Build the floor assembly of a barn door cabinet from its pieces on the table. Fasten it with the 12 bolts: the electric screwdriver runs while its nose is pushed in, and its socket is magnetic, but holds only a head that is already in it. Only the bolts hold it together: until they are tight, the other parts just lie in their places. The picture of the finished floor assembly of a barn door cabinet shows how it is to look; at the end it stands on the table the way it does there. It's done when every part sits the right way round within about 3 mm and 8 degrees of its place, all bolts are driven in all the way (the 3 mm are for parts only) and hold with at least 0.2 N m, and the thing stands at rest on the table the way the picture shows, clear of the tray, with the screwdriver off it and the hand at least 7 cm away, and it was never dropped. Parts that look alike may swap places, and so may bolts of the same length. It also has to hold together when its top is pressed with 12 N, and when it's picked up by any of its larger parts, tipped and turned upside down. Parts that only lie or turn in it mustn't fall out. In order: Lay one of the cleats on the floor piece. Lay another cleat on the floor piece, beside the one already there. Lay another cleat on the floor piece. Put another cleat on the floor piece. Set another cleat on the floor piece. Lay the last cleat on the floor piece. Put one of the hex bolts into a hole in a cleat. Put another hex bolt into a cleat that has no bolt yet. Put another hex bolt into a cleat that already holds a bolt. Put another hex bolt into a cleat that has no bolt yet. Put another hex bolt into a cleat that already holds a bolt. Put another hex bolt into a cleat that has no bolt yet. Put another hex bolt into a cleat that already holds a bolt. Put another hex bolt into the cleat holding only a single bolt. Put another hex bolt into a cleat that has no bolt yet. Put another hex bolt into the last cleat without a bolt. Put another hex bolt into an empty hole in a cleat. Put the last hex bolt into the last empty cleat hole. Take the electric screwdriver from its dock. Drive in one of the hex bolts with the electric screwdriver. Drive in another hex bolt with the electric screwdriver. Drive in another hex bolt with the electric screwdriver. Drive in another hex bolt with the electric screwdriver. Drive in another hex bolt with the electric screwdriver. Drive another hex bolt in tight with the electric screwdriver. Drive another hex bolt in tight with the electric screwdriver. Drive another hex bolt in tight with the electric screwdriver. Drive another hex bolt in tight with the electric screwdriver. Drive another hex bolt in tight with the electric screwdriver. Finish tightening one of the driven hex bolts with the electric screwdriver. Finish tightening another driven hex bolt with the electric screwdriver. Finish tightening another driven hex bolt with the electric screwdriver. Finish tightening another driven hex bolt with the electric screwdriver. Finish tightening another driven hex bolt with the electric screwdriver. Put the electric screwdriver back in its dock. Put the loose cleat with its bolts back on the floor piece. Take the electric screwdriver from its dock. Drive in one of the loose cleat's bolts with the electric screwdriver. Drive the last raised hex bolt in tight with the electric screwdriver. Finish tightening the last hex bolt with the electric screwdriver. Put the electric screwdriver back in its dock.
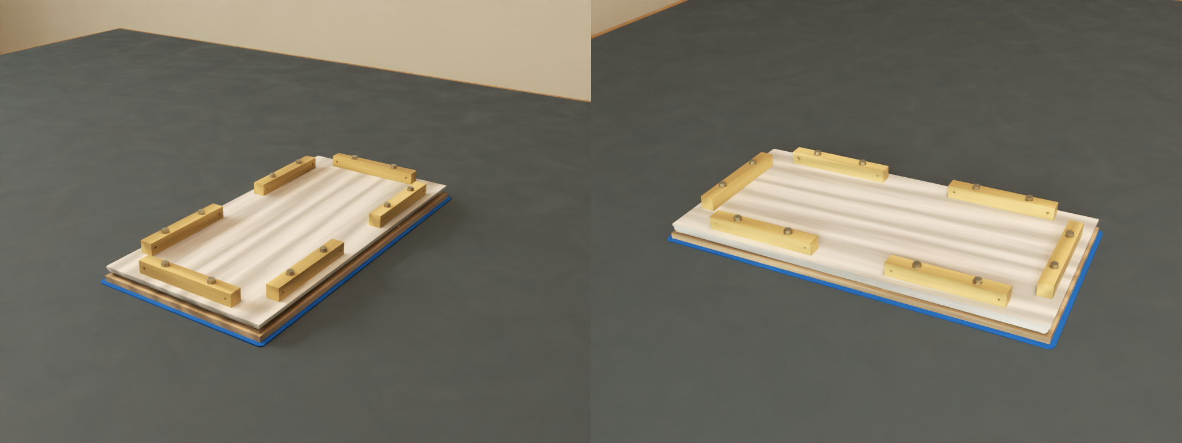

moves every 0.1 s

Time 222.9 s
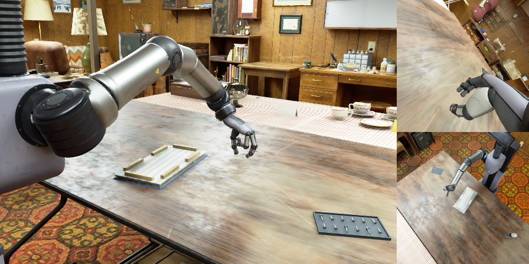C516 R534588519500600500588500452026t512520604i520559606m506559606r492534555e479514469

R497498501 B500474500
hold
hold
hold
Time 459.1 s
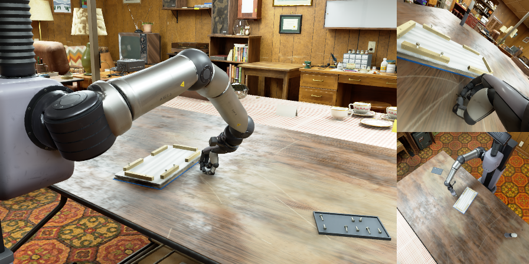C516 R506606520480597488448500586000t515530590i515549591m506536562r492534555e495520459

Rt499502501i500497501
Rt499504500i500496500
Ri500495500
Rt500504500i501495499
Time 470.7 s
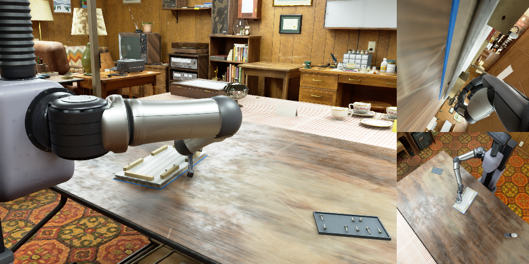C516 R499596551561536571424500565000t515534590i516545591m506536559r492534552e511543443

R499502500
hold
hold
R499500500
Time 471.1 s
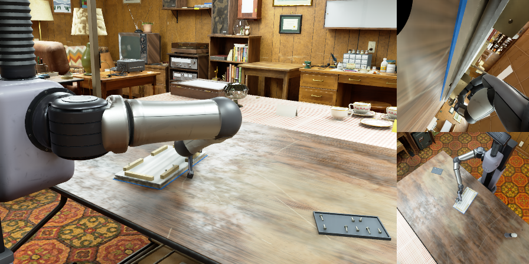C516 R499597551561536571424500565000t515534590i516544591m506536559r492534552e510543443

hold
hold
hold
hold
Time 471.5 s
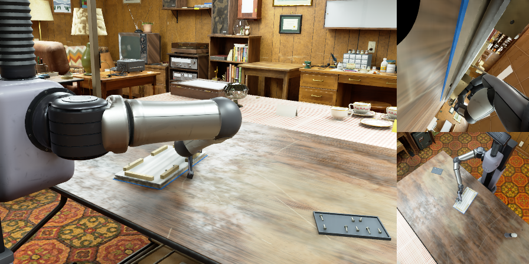C516 R499597551561536571424500565000t515534590i516544591m506536559r492534552e510543443

hold
Ri500499500
Rt500499500i500501500r500500501
Rt500497500i500503500m500500502r500500502
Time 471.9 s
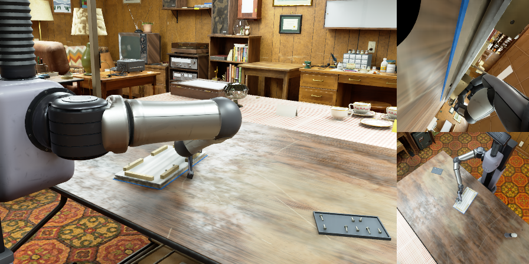C516 R499597551561536571424500565000t515534590i516544591m506536559r492534552e510543443

Rt500495501i499506501m500500503r500500503
hold
Ri499503500
Rt500499500
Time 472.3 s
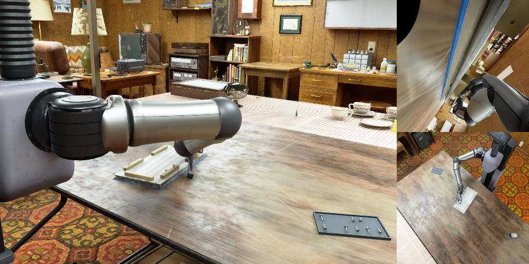C516 R499597551561536571424500565002t515529591i515550592m506536562r492534555e510543443

hold
hold
hold
hold
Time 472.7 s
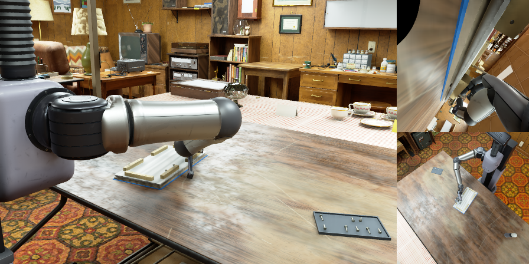C516 R499597551561536571424500565002t515529591i515550591m506536562r492534555e510543443

hold
hold
hold
hold
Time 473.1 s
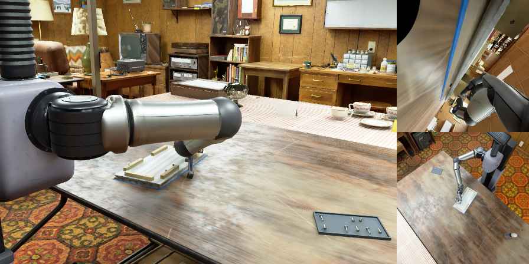C516 R499597551561536571424500565002t515529590i515550591m506536562r492534555e510543443

hold
hold
hold
hold
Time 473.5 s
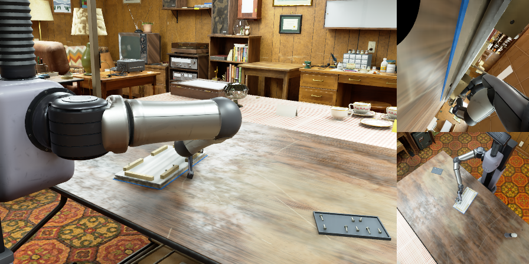C516 R499597551561536571424500565002t515529590i515550591m506536562r492534555e510543443

hold
hold
hold
hold
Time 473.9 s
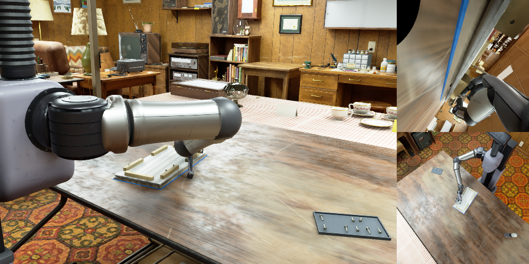C516 R499597551561536571424500565002t515529590i515550591m506536562r492534555e510543443

hold
hold
hold
hold
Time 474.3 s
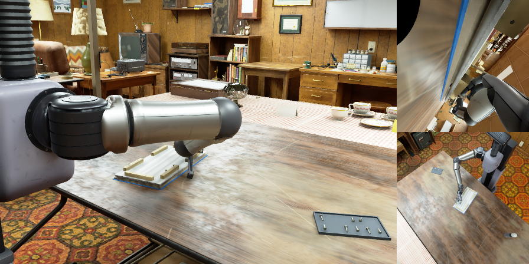C516 R499597551561536571424500565002t515529590i515550591m506536562r492534555e510543443

hold
hold
hold
hold
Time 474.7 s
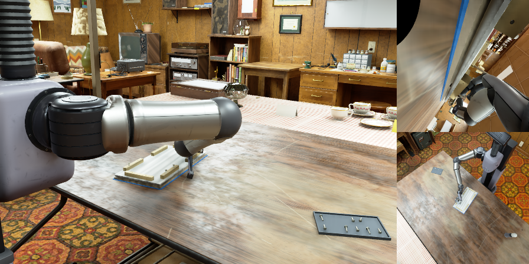C516 R499597551561536571424500565002t515529590i515550591m506536562r492534555e510543443

hold
hold
hold
hold
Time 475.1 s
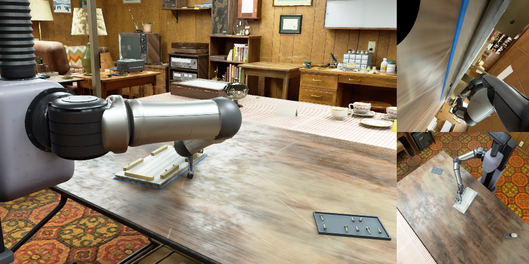C516 R499597551561536571424500565002t515529590i515550591m506536562r492534555e510543443

hold
hold
hold
hold
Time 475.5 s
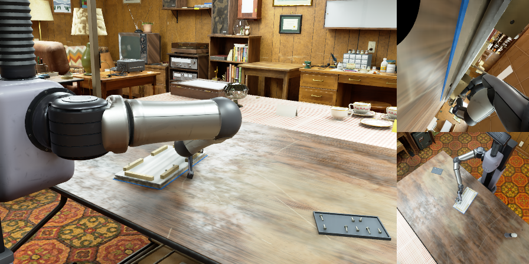C516 R499597551561536571424500565002t515529590i515550591m506536562r492534555e510543443

hold
R499498499499500501500
R498495498498500502500
R497491496495500504500
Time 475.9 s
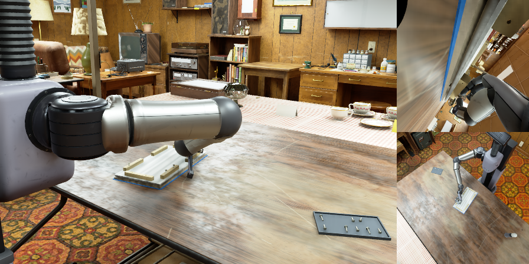C516 R499597551560538570424500565002t515529591i515550591m506536562r492534555e510542443

R495485495491500507500
R495481495487501511500
R496479496485503513500e490450508
R498481496484507514500t500502499i500499499
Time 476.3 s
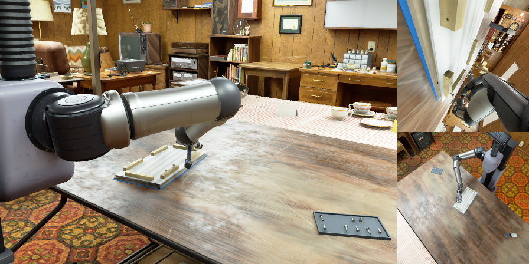C516 R498593549557548566424500565002t515529591i515550591m506536562r492534555e509531445

R500485496485511514500t501505498i501496498m500500499r500500499
R502488496486514513500t501508496i501493496m500500497r500500497
R504491495487517513500t501509495i502492496
R506493493488518512500t499497502i499502502m500500501r500500501
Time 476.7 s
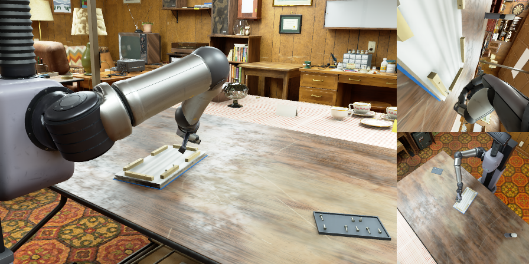C516 R498589547555568549433500575000t515535587i516545588m506536560r492534553e502516449

R508494491489519513500t499495503
R509495488490519513500i499504503
R510496486491519513500
R512496483491519514500
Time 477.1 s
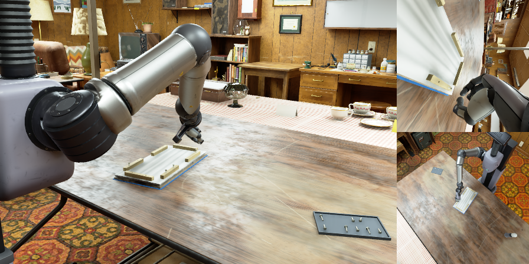C516 R501589543552580530450501586000t514530590i515549592m506536562r492534555e493506453

R514497480492519514500
R516497477493519515500
R517497475493520515500
R518498473494520515500
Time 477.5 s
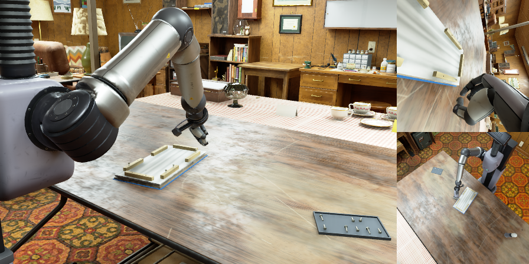C516 R505588536543590513468502595000t514530590i516549592m506536562r492534555e483498455

R520498472495520514500e469486509
R522498470496520514500
R523499468497520515500
R524500466498520515500
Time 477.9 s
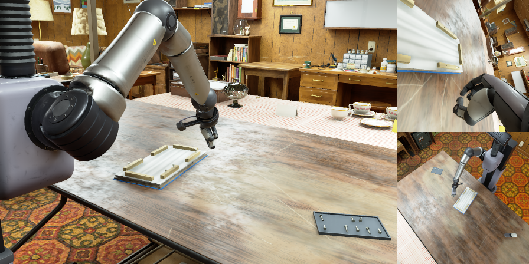C516 R510588528531595502486503599000t514530590i516549592m506536562r492534555e476494457

R526500464498520515500
R527501462499520514500
R527502459500521514500e511495488
R527502457500521513500
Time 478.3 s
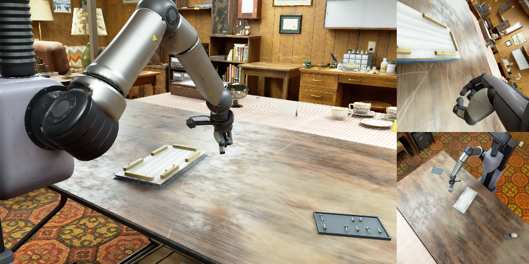C516 R519589515513599495510504599000t514530590i516549592m506536562r492534555e478493454

R528503455501521513500
R529504454501522512500
R531504452502522512500
R532505451503522511500
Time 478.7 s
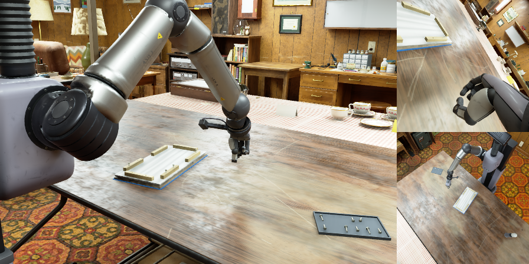C516 R527590501498600495532505594000t514530590i516549592m506536562r492534555e484491448

R533504450503522510500e524499473
R533505449504523509500
R532506449504523508500e521501474
R532506449504524508500
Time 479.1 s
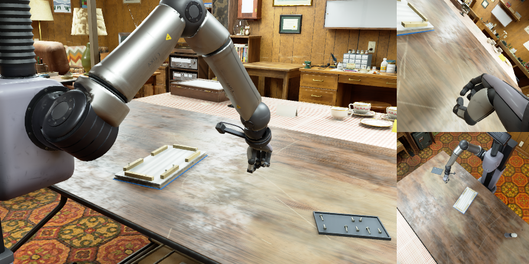C516 R537592485487599502554506584000t514530590i516549592m506536562r492534555e492491439

R532505449503524507500
R532505450503524506500
R531506450503524505500
R530507451503524504500
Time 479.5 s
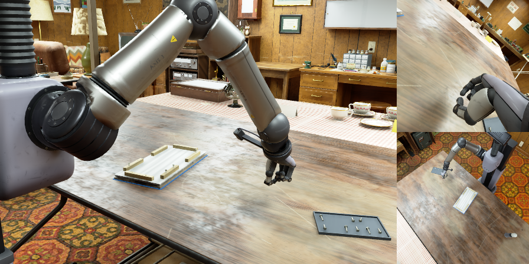C516 R547594470481598510573508568000t514530590i516549592m506536562r492534555e497492431

R529507453503525503500e514506477
R528507455502525503500
R527507457502525502500
R526507459501525502500
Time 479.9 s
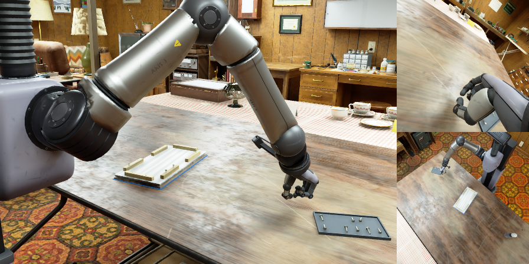C516 R556596456481597518588509546000t514530590i516549592m506536562r492534555e501494425

R524507462501525501500
R521506466500525501500
R518506469500525501500
R516505474499525501500
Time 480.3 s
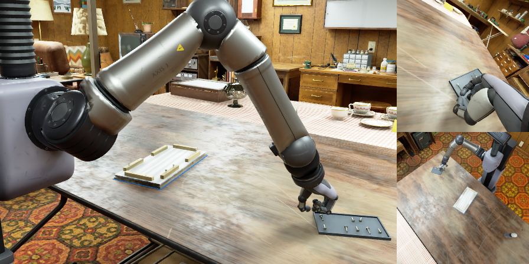C516 R564598445485596523597510521000t514530590i516549592m506536562r492534555e504496420

R513505477499525501500
R510505481499525501500
R508505485499524501500
R505504490499521501500
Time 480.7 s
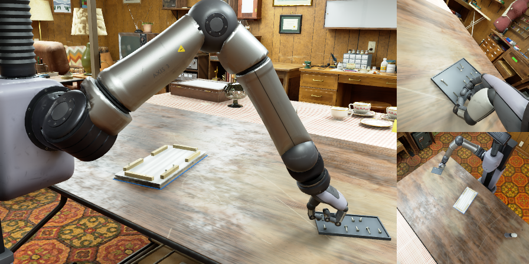C516 R568600439490596526599511498000t514530590i516549592m506536562r492534555e504497422

R504503493499517500500
R502502496499511500500
hold
hold
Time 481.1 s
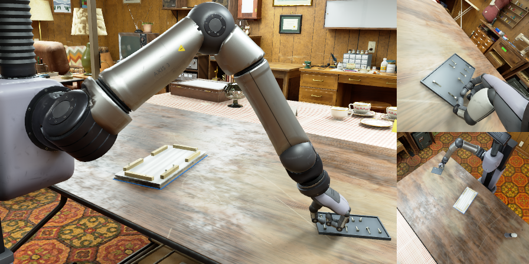C516 R569601437494596526597512480000t514530590i516549592m506536562r492534555e504498427

R499499499500501500500
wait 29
R499499501
R499500502
R500502504
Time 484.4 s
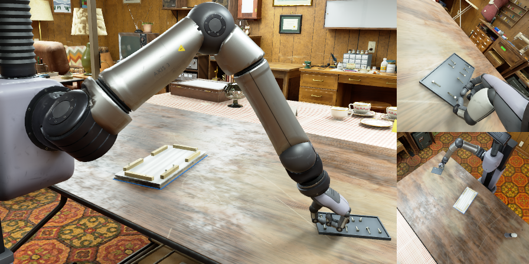C516 R569601437494596526597512479000t514530590i516549592m506536562r492534555e503498427

R500505507500499500500
R500508509
R500509508
R500508507
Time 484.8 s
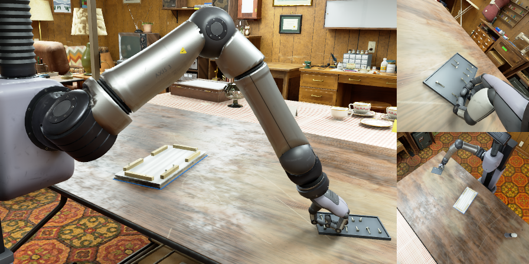C516 R569604439493596526597512479000t514530590i516549592m506536562r492534555e504500430

R500506504
R500504502
hold
R499502500
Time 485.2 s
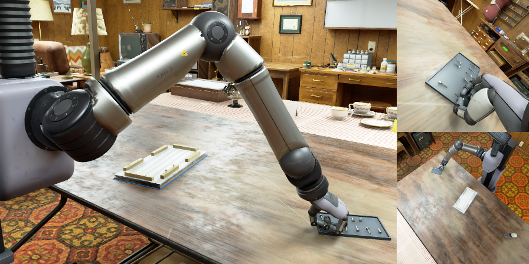C516 R570605440494596526597512480000t514530590i516548591m506536562r492534555e504501431

hold
Rt500505500i500496500
hold
Ri500496500
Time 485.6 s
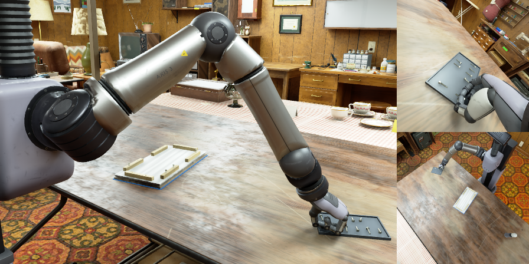C516 R570605440494596526597512479000t515534590i516545591m506536562r492534555e505502432

Rt500499500i500501500
Rt500500499i500499500m500500499r500500499
Rm500500498
Rr500500498
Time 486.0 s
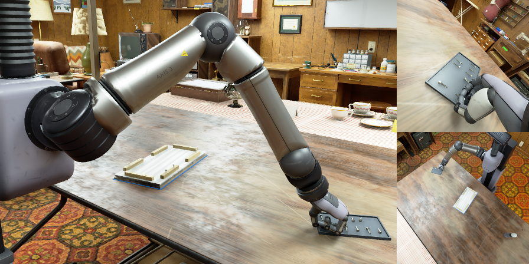C516 R570605440494596526597512479000t515533590i516545591m506536560r492534554e505502432

hold
Rm500500499
hold
R498500500t500501500
R498498500499499500500
R498495501499498500500r500500499
R497492503497495500500
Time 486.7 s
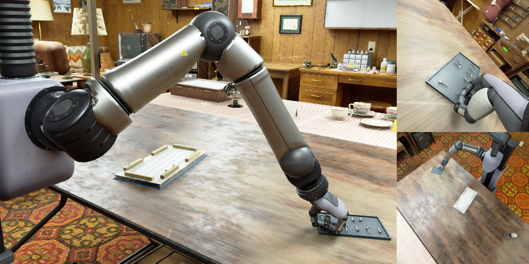C516 R570605440493596526597512481000t515533590i516545591m506537559r492534553e504501432

R495488506494492500500
R491486510491487501500
R488485516488483500500
R484485523487481500500e496487481
